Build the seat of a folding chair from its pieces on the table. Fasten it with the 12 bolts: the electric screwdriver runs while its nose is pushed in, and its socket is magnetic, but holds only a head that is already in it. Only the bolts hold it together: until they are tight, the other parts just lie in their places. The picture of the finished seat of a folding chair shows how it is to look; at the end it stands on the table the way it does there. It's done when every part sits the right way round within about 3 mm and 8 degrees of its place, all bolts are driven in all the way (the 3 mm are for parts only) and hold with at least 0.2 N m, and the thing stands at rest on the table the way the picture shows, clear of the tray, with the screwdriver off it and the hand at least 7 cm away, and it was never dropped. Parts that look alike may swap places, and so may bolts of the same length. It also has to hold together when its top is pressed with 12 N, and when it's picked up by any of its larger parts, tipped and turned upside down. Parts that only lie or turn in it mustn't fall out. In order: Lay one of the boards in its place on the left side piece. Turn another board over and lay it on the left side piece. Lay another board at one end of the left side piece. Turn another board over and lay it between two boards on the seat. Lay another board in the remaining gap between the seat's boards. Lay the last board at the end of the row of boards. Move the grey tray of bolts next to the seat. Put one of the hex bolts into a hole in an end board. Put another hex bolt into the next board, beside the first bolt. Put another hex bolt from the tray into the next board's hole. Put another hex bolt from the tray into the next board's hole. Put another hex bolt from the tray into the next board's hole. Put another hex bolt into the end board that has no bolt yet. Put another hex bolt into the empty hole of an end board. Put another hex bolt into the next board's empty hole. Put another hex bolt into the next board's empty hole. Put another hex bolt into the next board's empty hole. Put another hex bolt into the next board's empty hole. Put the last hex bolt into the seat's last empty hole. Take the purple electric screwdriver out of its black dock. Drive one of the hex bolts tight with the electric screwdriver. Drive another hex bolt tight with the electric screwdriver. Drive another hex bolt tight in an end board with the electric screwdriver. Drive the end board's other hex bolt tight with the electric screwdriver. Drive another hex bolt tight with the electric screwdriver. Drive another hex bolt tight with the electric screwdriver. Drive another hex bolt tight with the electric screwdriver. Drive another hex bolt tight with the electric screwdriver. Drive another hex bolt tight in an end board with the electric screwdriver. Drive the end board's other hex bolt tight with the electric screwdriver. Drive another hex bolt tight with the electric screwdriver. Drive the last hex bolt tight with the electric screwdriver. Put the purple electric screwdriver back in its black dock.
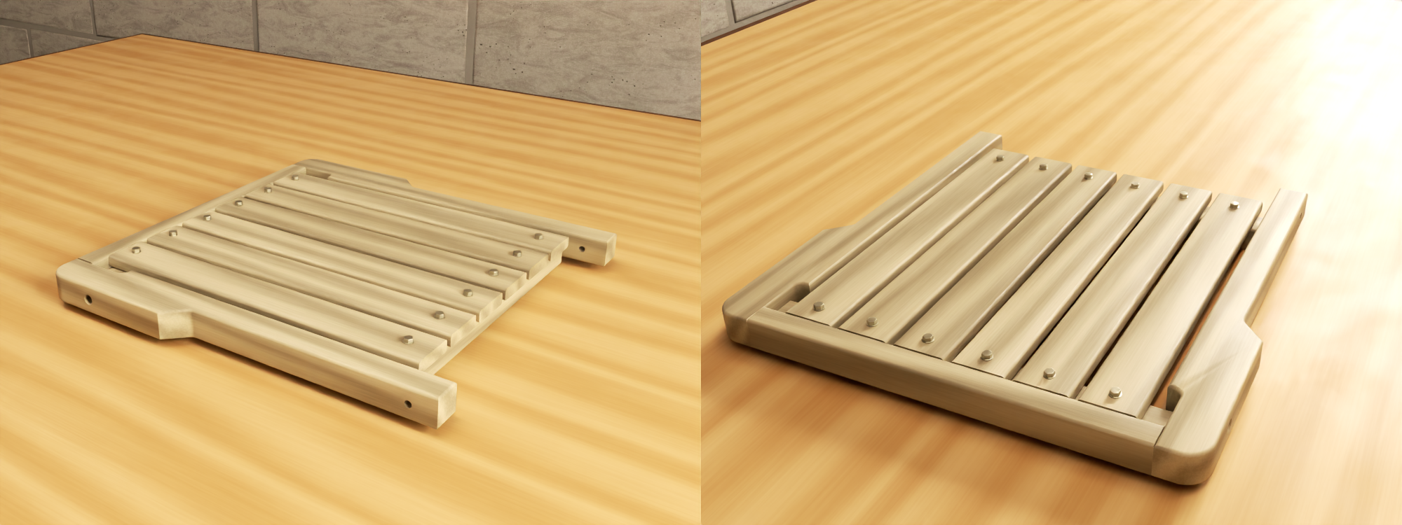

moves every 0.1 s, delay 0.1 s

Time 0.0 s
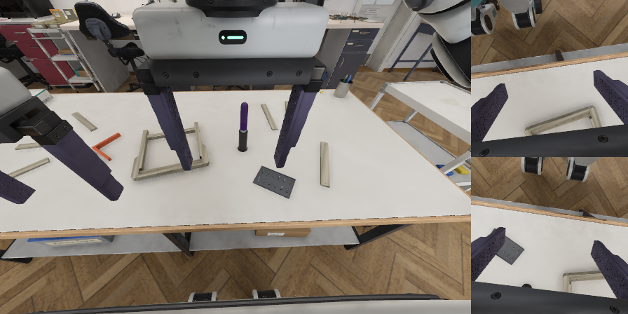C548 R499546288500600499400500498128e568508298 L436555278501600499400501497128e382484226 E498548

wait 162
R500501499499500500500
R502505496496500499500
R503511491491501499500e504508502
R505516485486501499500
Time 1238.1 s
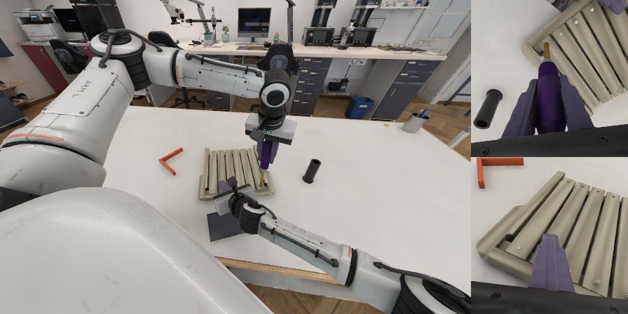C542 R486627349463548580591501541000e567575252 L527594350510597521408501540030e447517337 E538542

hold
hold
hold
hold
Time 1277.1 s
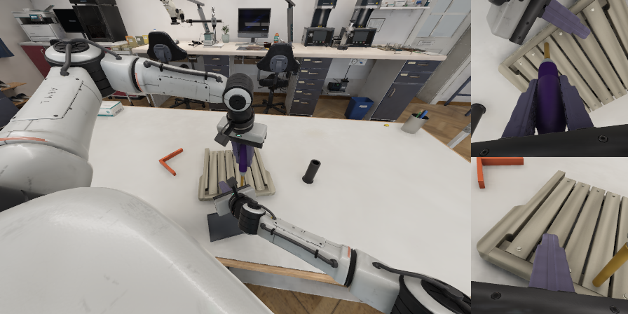C542 R486627349464548580591501541000e567575251 L508596348510597520409501540030e427521334 E538542

L500503502
L500498502
L500496501
L500497501
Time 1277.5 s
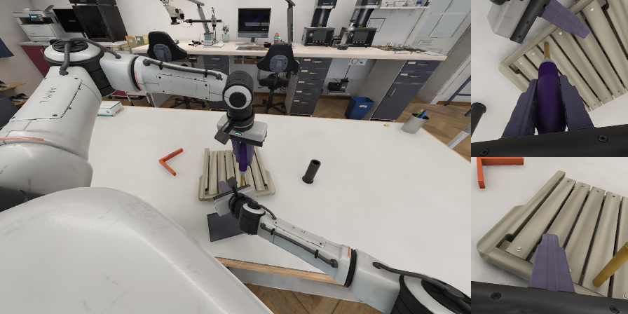C542 R486627349464548579591501541000e567575251 L508595348510597520409501540030e427520334 E538542

L500493501
L500491501
L499493501
L500493502
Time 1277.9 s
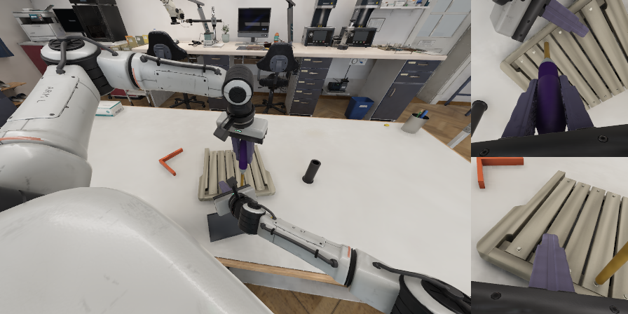C542 R486627349463549579591501541000e567575251 L508592348510597520409501540030e427520333 E538542

L500492501
L500492501
L500494501
hold
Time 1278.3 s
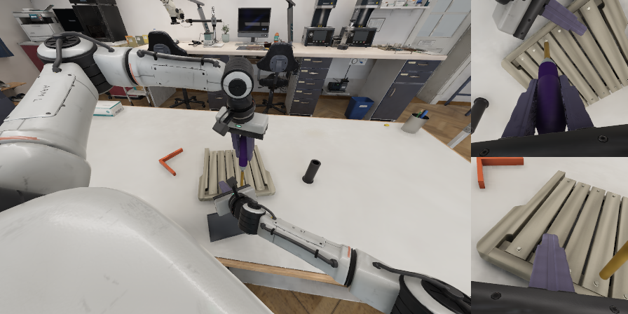C542 R486627349463549579591501541000e567575251 L507589348510597520409501540030e426519333 E538542

hold
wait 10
R505515499
R505505499 L500492502
R505492498 L500483502
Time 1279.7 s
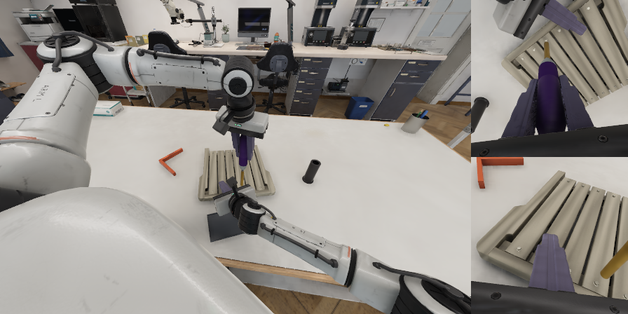C542 R486627349463549579591501541000e567575251 L508588348510597520409501540030e427518333 E538542

R505475494 L500478501e500490497
R504462485 L500476500
R509467472 L500480499
R513475463 L500486499
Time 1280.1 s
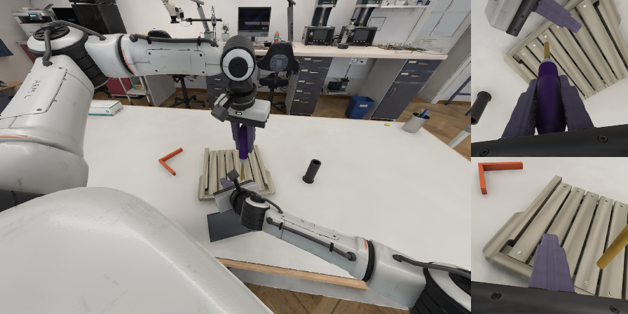C542 R488618345465551578592501540000e573568252 L507579348510598520409501540030e426515331 E538542

R515478459 L500493500
R516478457
R516478456
R515479457500500500540
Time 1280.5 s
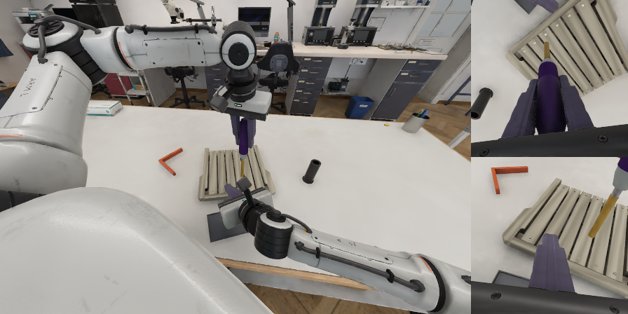C542 R495607327465552578592501540000e587563246 L507576348510598520409501540030e426514331 E538542

R513481461500500500540
R511484467500500500540e517496486
R509488476500500500540 L500499500
R506493484500500500531
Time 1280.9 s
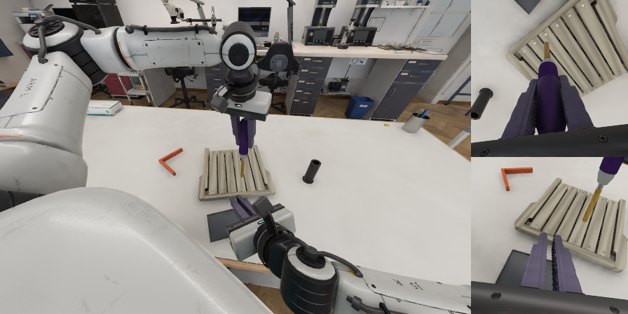C542 R501598310465551578591501540019e597560239 L507576348510598520409501540030e426514331 E538542

R503497492
hold
R500500500
hold
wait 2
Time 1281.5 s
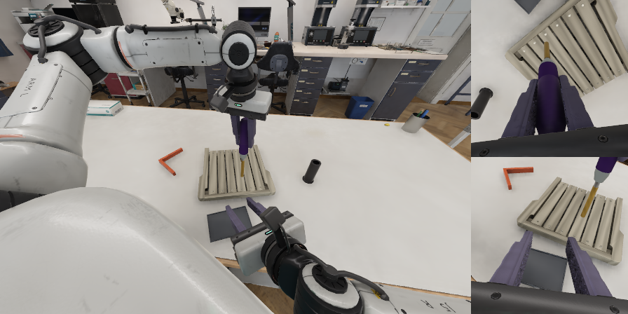C542 R502596306465551578591501540050e599559237 L507576348510598520409501540030e426514331 E538542

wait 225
L502499500
L511497506500501500500
L522495513500504500500
L532494519500506500500e530492504
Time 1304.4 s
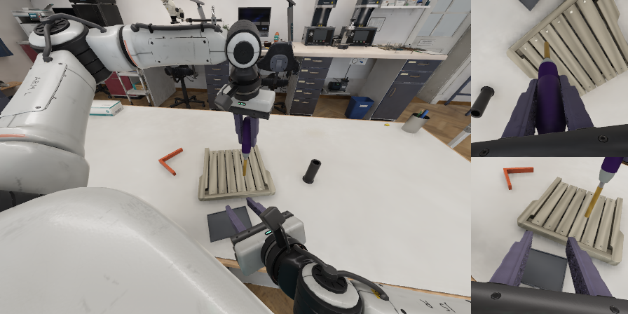C542 R503596306465551578592501540050e599559237 L511575350510598519409501542030e429514332 E538542

L539492523500507500500
L542490525501507500500
L544490525501508499500
L543491524501508499500
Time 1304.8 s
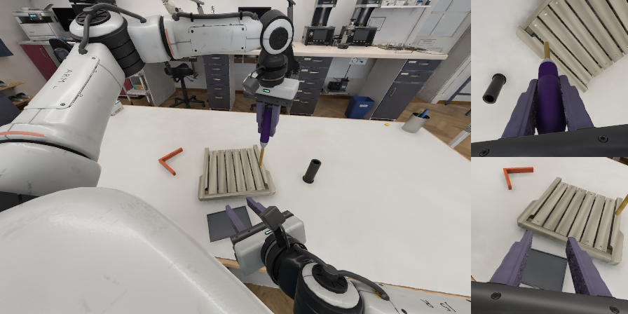C542 R502596306465551578592501540050e599559237 L528572360511598517414501551030e445511334 E538542

L540492522501507499500e542499497
L531494518501505499500
L522494514501504499500
L514496509
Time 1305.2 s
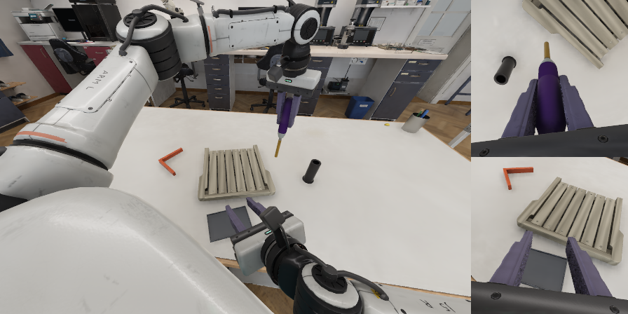C542 R502596306465551578592501540050e599559238 L543569369514598516419501559030e463511333 E538542

L509496505501502500500
L505497503
L503498502
L502499501
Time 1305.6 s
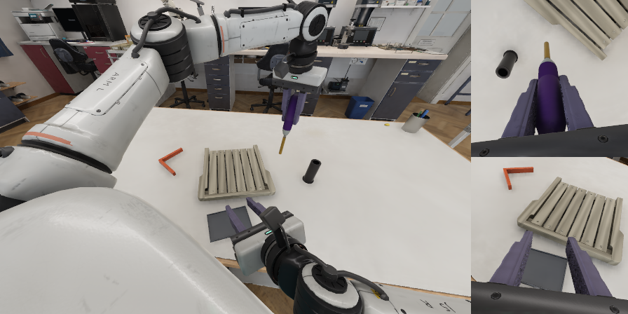C542 R502596306465551578591501540050e599559237 L547568371514598517421501561030e469512332 E538542

hold
hold
hold
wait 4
L501499500 B500500496
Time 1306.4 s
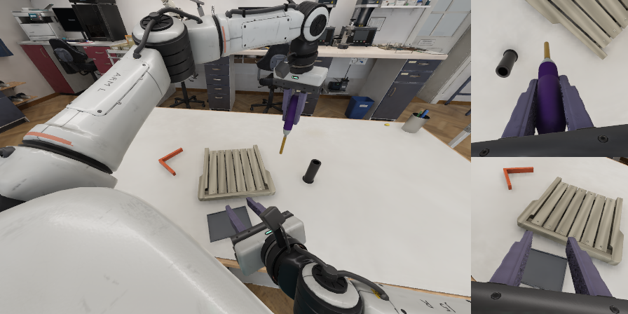C542 R502596306465551578591501540050e599559237 L548568372514598517421501561030e470512331 E538542

R504500499500501500500 L507499497500501500500 B500500484
R512500498500504500500 L519499492500504500500 B500500466
R519500496500506500500 L531499486500506500500 B500500451
R520499496500506500500 L535499484501506500500 B500500443
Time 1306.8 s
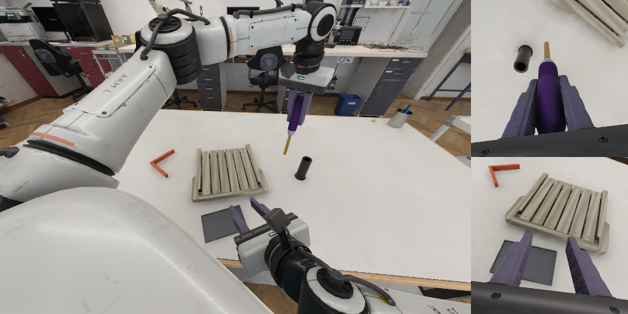C542 R506596305468552579593501537050e600560238 L553568369515598515424502564030e471513330 E538542

R515499496500505500500 L526499488501504500500e524499489 B500500443
R506500498 L511498495 B500500450
R497500501500499500500 L494497503 B500500464
R487500503500496500500 L478499510500497499500 B500500482
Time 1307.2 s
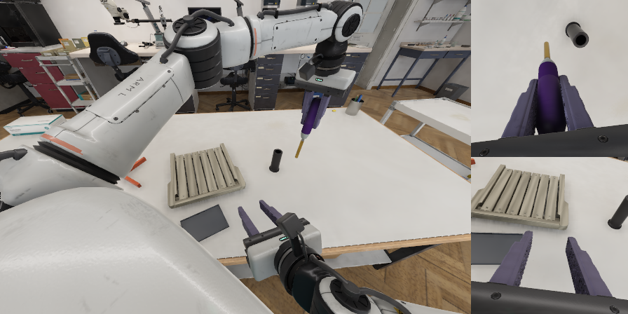C542 R511596304472551581595501532050e602560235 L562568366515598515427501568030e481513326 E538542

R480500504500494500500 L467499515500494499500
R480501504500494499500 L467499514499494500500
R486500502500496499500 L477499509499496500500
L489499503500498500500
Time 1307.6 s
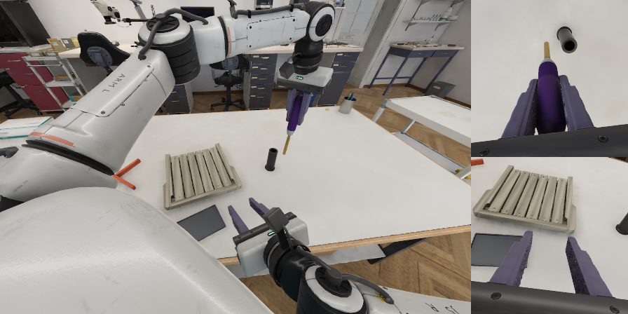C542 R504596305466552579592501539050e600559237 L550568371515598516422502563030e472512331 E538542

R499499500
hold
R499500500 L499499500
hold
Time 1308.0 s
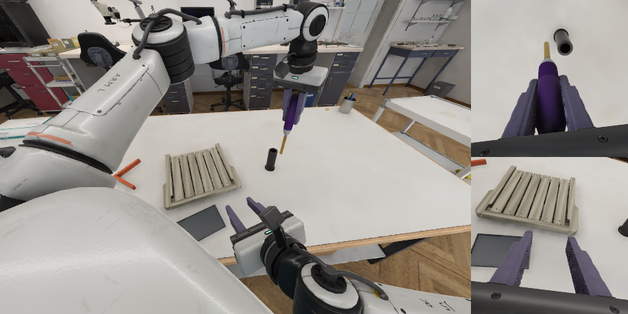C542 R503596306466552578592501540050e599559238 L548568371515598517421501562030e469512332 E538542

hold
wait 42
L499499500
L496501509
L493504520
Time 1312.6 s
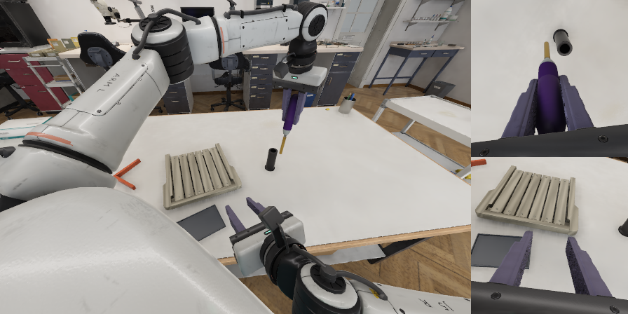C542 R502596306466552578592501540050e599559238 L547568372515598517421501562030e469513332 E538542

L491509525
L492514525
L495523517
L498531506
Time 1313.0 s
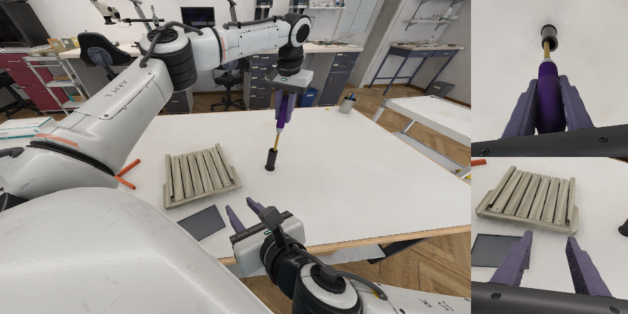C542 R502596306466552578592501540050e599559238 L544574382515598516421502562030e470516333 E538542

L499535501
L499535500e495512504
L499529500
L500522499
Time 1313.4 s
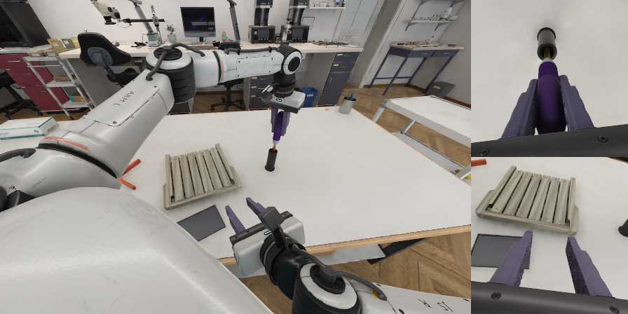C542 R502597306466552578592501540050e599559238 L543590383515598517421501562030e468524335 E538542

L500515499
L500510499
L500505500
L500503500
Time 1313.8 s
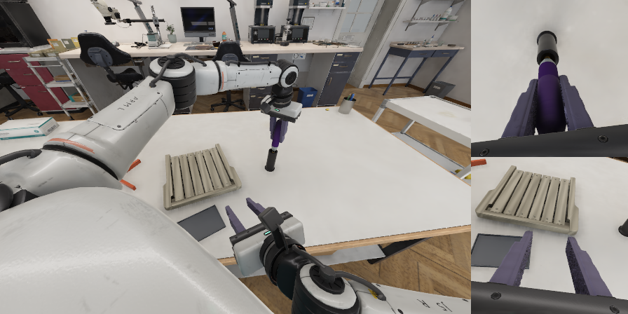C542 R502597306466552578592501540050e599559238 L543597383515598517421501562030e468527336 E538542

L500501500
hold
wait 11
L499500499
L498501499
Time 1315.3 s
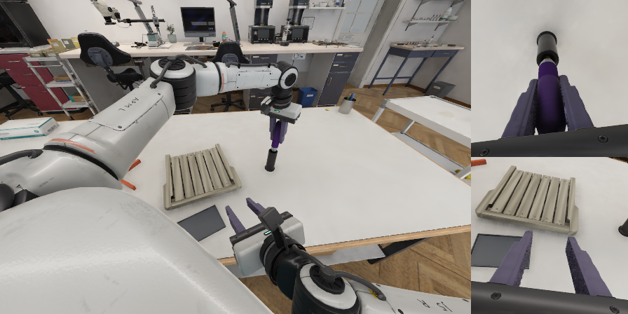C542 R502597306466552578592501540050e599559238 L543597383515598517421501562030e468528336 E538542

L499502499
L500503500
L500503500
L500503500
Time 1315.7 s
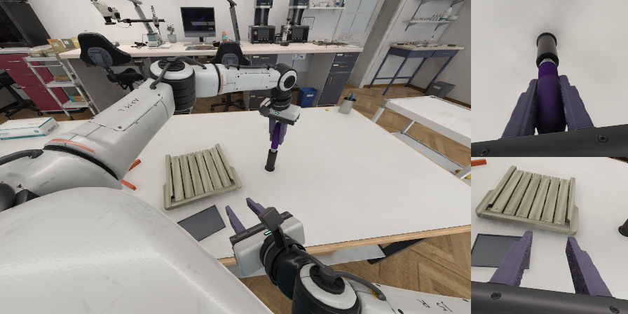C542 R502597306466552578592501540050e599559238 L543599383515598517421501562030e468528336 E538542

L500503500
L500502500
hold
hold
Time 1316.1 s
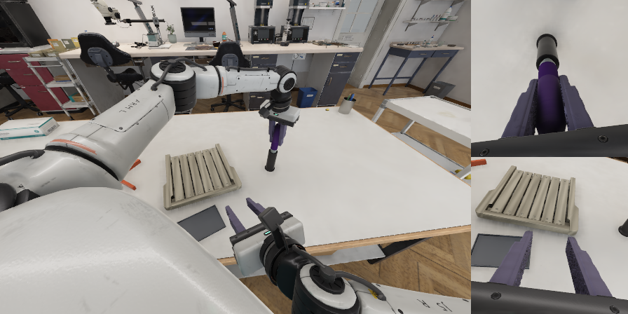C542 R502597306466552578592501540050e599559238 L543600383514598516421501562030e468529336 E538542

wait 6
L501501501501500499534
hold
hold
hold
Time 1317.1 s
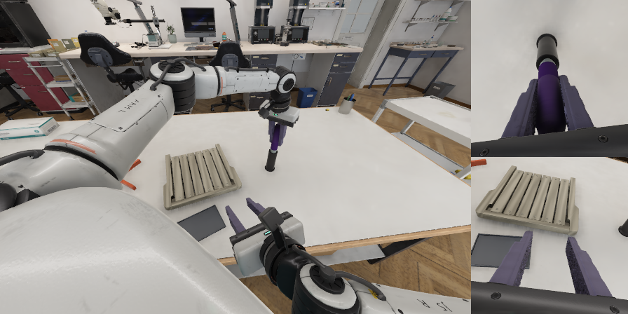C542 R502597306466552578592501540050e599559238 L543600383515597517421502562030e467529336 E538542

hold
L500501499
hold
hold
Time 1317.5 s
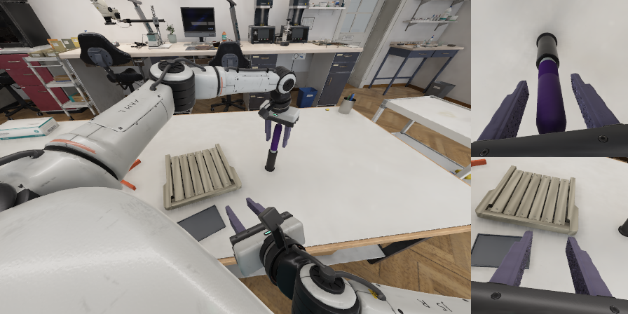C542 R502597306466552578592501540050e599559238 L543600383515597517421501562064e467529336 E538542

hold
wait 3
L497499496
L490497487
L483495478e474489503
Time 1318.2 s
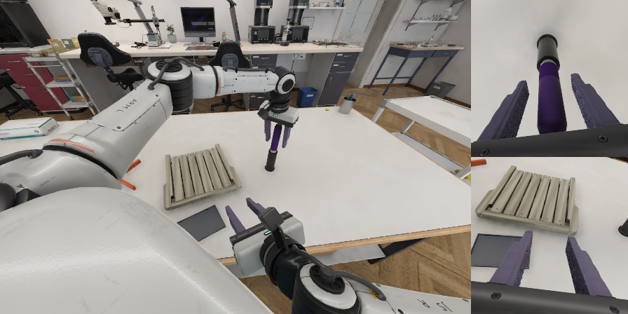C542 R502597306466552578592501540050e598559238 L542600381515597517421502562064e466529336 E538542

L476495470
L474495466
L473494465
L477495470499500501500e473492498
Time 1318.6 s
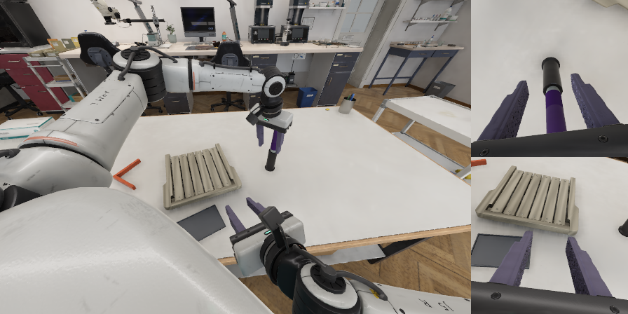C542 R502596306466552578592501540050e599559238 L532597368516597518421501562064e451524337 E538542

L483497477
L488498484
L491498490
L494498494
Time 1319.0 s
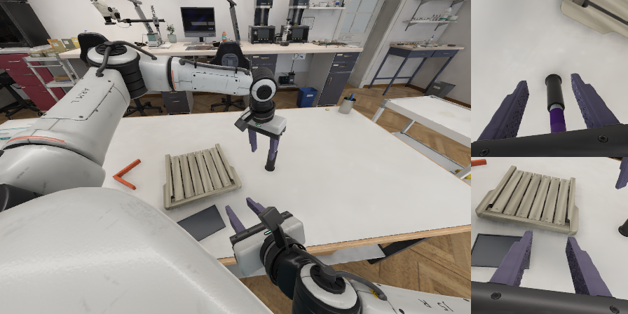C542 R502596306466552578592501540050e599559238 L525596359515597517421501562064e442522337 E538542

L497499495
hold
hold
hold
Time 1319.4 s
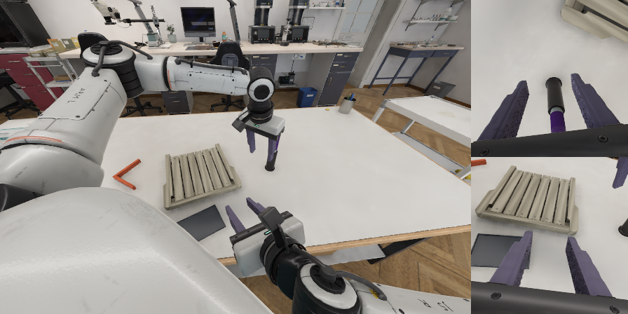C542 R502596306466552578592501540050e599559238 L524595357515597517421501562064e440522336 E538542

hold
hold
hold
hold
